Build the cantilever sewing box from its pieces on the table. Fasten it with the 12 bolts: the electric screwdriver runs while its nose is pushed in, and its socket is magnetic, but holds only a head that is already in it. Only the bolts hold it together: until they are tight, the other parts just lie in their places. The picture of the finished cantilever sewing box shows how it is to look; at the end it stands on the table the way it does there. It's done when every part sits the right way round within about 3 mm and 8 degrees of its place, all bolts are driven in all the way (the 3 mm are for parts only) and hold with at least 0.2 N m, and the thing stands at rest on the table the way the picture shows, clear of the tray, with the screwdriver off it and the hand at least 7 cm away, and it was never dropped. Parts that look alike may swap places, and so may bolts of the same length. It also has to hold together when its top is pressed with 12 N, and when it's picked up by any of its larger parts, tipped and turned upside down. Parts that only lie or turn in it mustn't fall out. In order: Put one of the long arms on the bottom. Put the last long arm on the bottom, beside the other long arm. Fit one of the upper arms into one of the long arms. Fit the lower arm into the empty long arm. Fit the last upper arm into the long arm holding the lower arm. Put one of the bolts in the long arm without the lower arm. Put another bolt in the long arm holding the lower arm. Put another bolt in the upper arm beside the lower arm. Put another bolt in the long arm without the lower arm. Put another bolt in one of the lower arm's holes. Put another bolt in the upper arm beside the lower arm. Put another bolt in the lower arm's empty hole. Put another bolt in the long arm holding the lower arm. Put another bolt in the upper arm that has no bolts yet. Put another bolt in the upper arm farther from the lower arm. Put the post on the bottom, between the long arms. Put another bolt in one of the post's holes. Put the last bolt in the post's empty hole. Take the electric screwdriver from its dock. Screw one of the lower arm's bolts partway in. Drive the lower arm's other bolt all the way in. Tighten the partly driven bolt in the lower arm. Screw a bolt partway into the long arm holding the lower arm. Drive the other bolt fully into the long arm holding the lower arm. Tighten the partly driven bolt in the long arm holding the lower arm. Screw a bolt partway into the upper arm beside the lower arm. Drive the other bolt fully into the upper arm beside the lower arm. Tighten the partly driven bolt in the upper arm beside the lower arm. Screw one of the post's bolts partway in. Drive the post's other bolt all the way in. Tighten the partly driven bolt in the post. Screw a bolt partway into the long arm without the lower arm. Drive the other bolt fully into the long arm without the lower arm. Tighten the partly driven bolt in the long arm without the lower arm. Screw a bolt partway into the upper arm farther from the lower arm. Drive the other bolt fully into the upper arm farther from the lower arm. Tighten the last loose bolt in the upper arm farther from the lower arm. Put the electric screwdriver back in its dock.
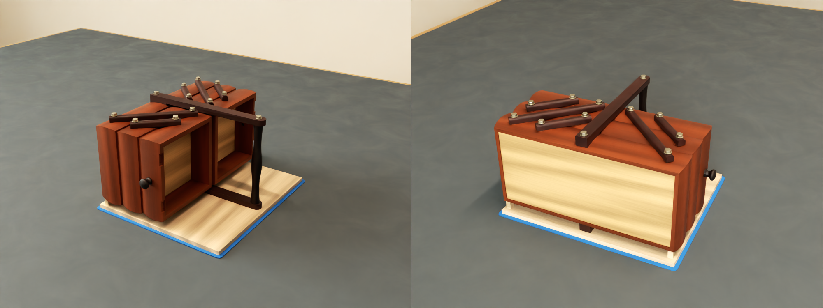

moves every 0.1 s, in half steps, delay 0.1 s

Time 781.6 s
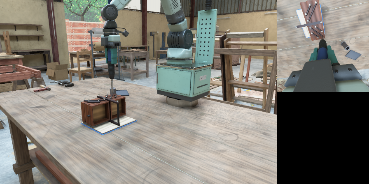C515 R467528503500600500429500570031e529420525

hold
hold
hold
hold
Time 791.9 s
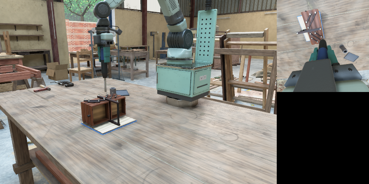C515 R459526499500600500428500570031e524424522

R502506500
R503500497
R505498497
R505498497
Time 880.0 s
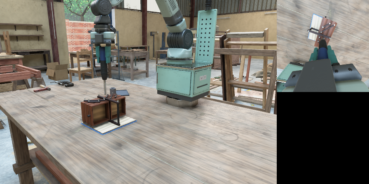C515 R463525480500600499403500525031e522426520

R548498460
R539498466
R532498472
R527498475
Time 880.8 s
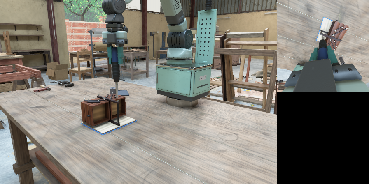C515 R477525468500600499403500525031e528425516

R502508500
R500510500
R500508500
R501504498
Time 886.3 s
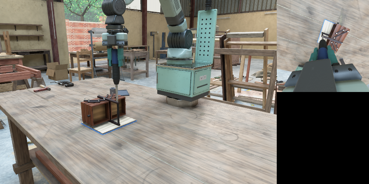C515 R477526464500600499403500525031e528426513

hold
hold
hold
hold
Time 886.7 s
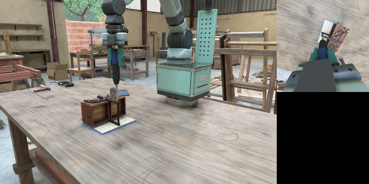C515 R477526464500600499403500525031e528426513

hold
hold
hold
hold
hold
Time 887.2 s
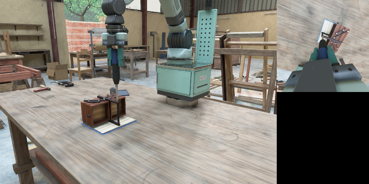C515 R477526464500600499403500525031e528426513

R500500500
R500502500
hold
R500500502
hold
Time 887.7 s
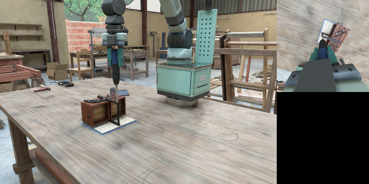C515 R477527464500600499403500525031e528426513

hold
hold
hold
R500500502502502500500
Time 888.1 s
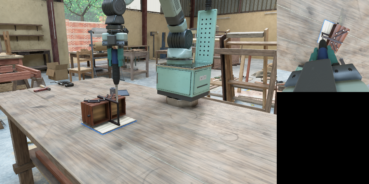C515 R477526464500600499403500525031e528426514

R500498502502508500500
R502496501502518500500
R500496500502528500500
R500498498500534500500
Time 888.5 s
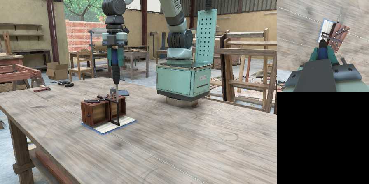C515 R477526465500600499405500531031e528426513

R500498500500536500500
R500498500500534500500
R500500500500522500500
hold
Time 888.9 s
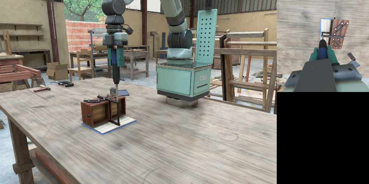C515 R477526465500600500415500553031e529427512

R500502500
R500502500
hold
hold
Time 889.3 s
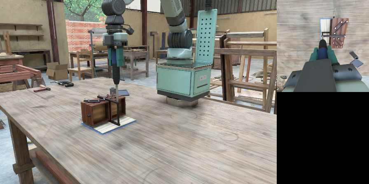C515 R477526465501600500418501557031e529427512

hold
hold
hold
hold
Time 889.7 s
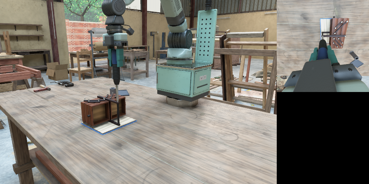C515 R477527465501600500418501557031e529427512

hold
hold
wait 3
R502498500
hold
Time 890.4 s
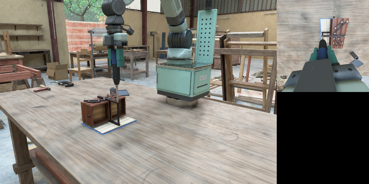C515 R477527465501600500418501557031e529427512

R504498499
hold
hold
R502500501
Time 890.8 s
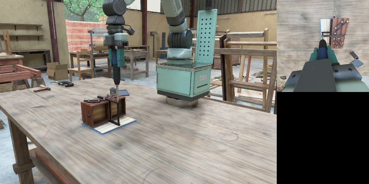C515 R478527464500600500418500557031e530427512

hold
hold
hold
hold
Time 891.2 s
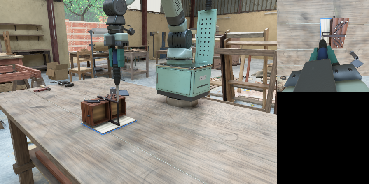C515 R478527465500600499418500557031e530426512

hold
hold
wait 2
R500502500
R502506500
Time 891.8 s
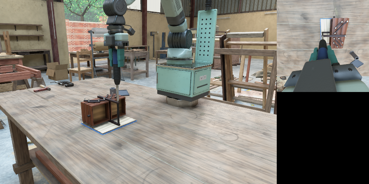C515 R478527465500600499418500557031e530426512

R502508500
R502510500
hold
R500508500
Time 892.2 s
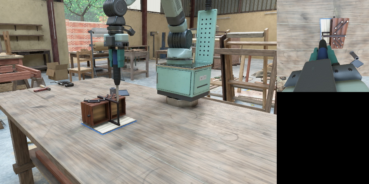C515 R478527464500600500418500557031e530427511

hold
hold
hold
hold
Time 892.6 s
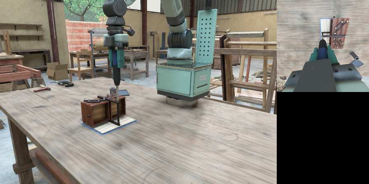C515 R478528464500600500418500557031e530427511

hold
hold
hold
hold
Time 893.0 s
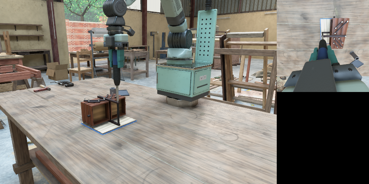C515 R478528464500600500418500557031e530427511

hold
hold
hold
hold
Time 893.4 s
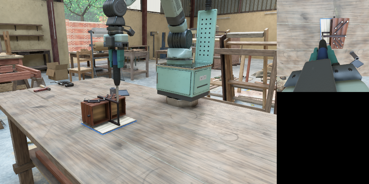C515 R478528464500600500418500557031e529427511

hold
hold
R502502500
R502500500
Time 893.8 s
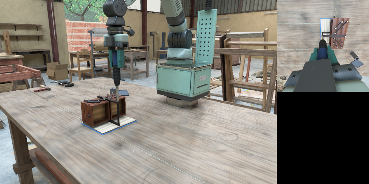C515 R478528464500600500418500557031e529427511

R502500500
hold
hold
hold
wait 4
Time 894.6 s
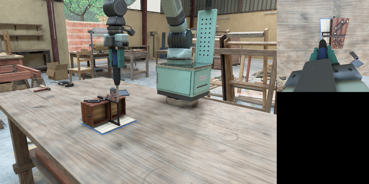C515 R478527464500600500418500557031e530427511

R500504500
R500506502
R502508501
R502510500
hold
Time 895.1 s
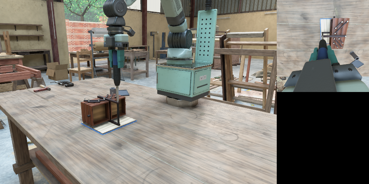C515 R478528464499600499418500557031e530427511

hold
hold
hold
hold
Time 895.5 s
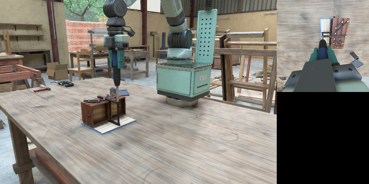C515 R478528464500600500418500557031e529427511

hold
hold
R502508501
hold
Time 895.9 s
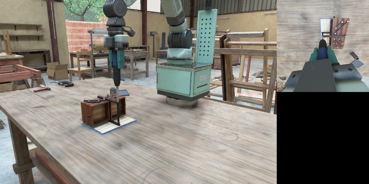C515 R478528464500600500418500557031e529427511

hold
R500506500
hold
hold
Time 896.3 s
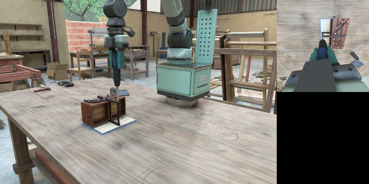C515 R478529464500600500418500557031e529427511

hold
R502508500
hold
hold
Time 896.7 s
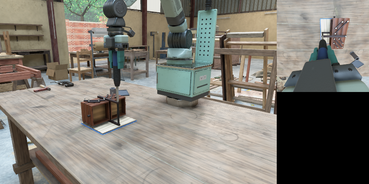C515 R478529464500600500418500557031e529427511

hold
hold
R500508502
hold
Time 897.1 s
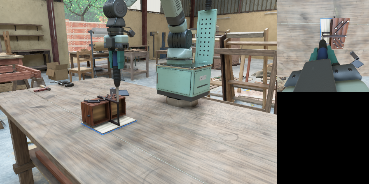C515 R478529464500600500418500557031e529427511

hold
R502506500
hold
hold
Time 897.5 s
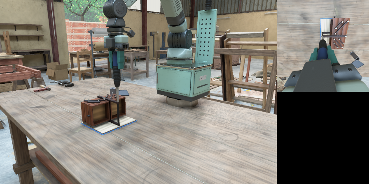C515 R478529464500600500418500557031e529427511

hold
hold
hold
hold
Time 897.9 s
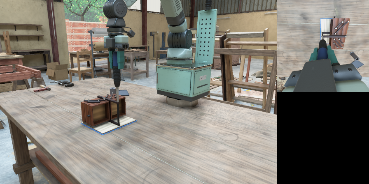C515 R478529464500600500417500556031e529427511

hold
R502500501
R502496501
hold
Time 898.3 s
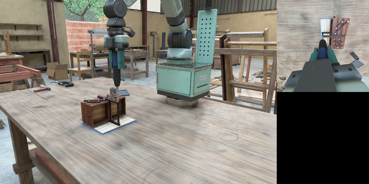C515 R478528464499600499417500557031e529427511

hold
R500500500
hold
hold
hold
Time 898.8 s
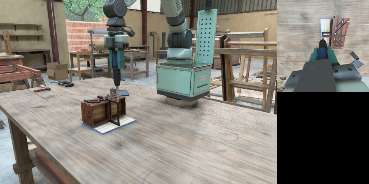C515 R478528464500600499417500557031e529427511

hold
R502498500
R502494500
R502492500
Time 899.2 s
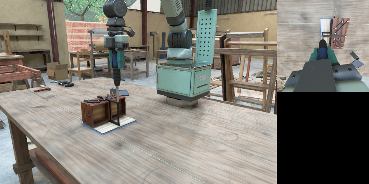C515 R478528464499600500418500557031e530427511

R500490500
hold
hold
hold
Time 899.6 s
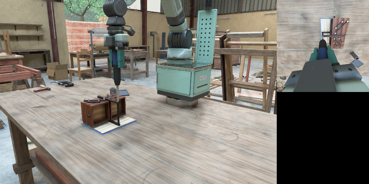C515 R478527464500600500418500557031e530427511

R500498500
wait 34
R497490503
R490482509
R475482523
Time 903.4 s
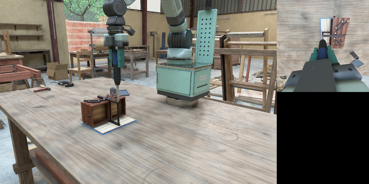C515 R478527465500600500418500557031e530426512

R462490538
R450496549
R445500554
R447500552
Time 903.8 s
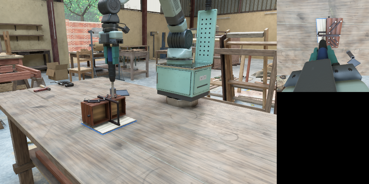C515 R470525472500600500418501557031e527426515

R450498549
R455498544
R460498538
R467498533
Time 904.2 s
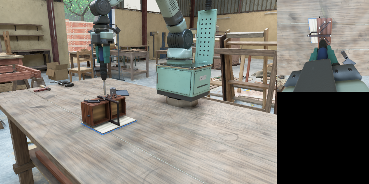C515 R460525482500600499418501557031e521427519

R472498527
R477500524
R480502519
R488506511
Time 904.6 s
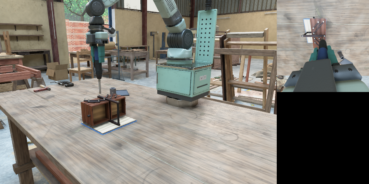C515 R454525488500600500418500557031e518428520

R497508503
R500506500
R500504500
R500502500
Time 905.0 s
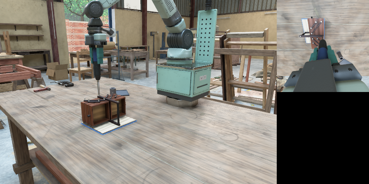C515 R452527489500600500418500557031e516429521

hold
hold
hold
hold
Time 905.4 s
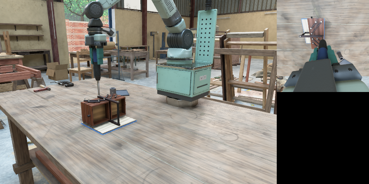C515 R452527489500600500418500557031e516429520

hold
hold
R500500500
R500504500
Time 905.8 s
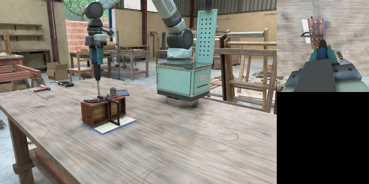C515 R452527489500600500418500557031e516429520

R500506500
R500508500
R500510500
hold
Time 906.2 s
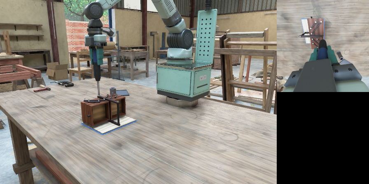C515 R452528489500600500418500557031e516429520

R500508500
hold
hold
hold
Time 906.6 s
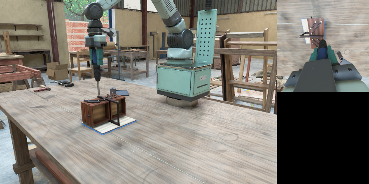C515 R452528489500600500418501557031e516429520

hold
hold
hold
hold
